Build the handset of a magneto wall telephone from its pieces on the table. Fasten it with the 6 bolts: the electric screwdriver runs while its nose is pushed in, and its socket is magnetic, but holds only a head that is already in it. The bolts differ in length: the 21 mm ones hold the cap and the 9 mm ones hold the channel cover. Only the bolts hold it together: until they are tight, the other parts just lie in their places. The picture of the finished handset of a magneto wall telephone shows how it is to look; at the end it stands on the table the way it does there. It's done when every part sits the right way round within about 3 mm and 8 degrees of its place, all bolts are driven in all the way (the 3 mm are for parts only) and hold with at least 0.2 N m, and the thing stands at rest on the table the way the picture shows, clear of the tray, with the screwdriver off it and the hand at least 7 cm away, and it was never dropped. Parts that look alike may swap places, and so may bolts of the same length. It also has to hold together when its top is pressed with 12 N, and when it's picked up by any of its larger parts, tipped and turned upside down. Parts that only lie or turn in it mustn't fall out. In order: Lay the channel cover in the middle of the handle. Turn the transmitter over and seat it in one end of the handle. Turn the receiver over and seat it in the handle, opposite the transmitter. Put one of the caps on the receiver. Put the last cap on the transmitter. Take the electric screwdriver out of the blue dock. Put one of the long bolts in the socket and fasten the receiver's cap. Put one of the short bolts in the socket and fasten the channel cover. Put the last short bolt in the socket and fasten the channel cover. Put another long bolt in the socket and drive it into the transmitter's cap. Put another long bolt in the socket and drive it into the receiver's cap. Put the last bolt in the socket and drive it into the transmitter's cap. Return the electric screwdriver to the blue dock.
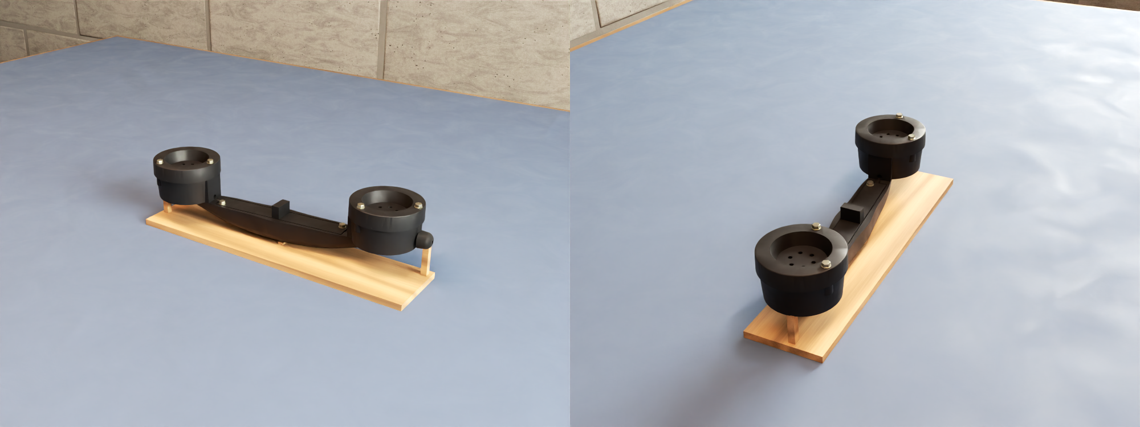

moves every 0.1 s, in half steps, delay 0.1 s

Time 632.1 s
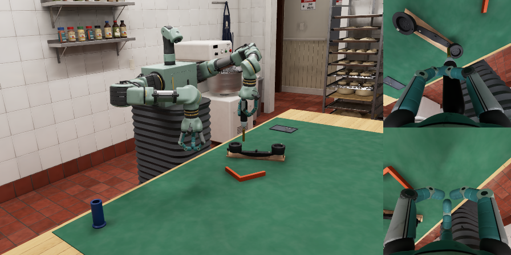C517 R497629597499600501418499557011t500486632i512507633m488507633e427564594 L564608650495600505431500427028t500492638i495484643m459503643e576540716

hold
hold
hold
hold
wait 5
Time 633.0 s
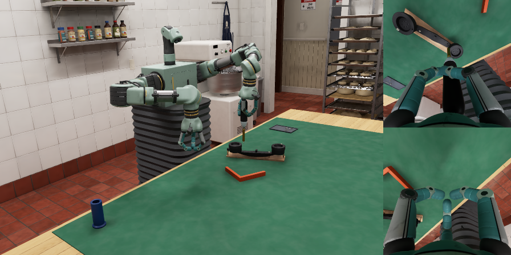C517 R497629597499600501418499557011t500486632i512507633m488507633e427564594 L564608650495600505431500427028t500492638i495484643m459503643e576540716

hold
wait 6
L498506502502500498500
L498522500
L498540500
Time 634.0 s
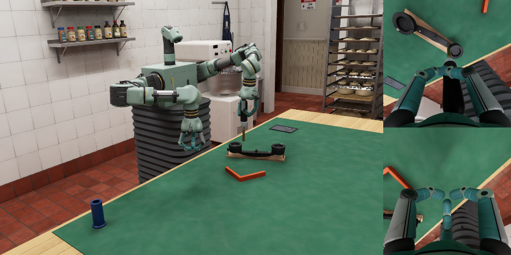C517 R497629597499600501418499557011t500486632i512507633m488507633e427564594 L564608650495600505431500427028t500492638i495484643m459503643e576540716

L500548502502500498500
L501546504
L499538504
L499524504
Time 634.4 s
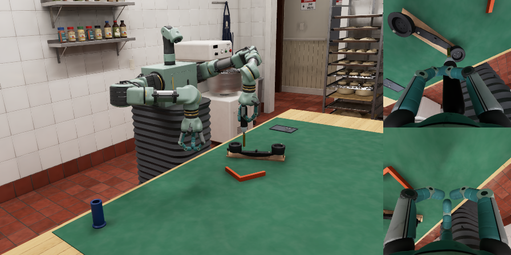C517 R497629597499600501418499557011t500486632i512507633m488507633e427564594 L564616649496600506431502427028t500492638i495484643m459503643e576545715

hold
hold
hold
hold
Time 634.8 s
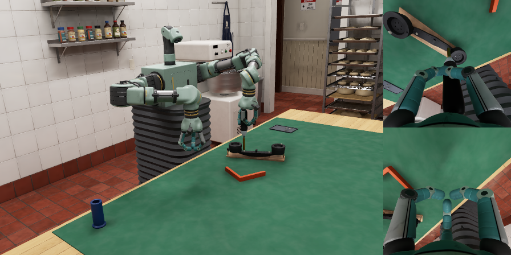C517 R497629597499600501418499557011t500486632i512507633m488507633e427564594 L564620649496600506431502427028t500492638i495484643m459503643e577547714

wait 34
L499496504
L497496505
L496498503
hold
L498500502
hold
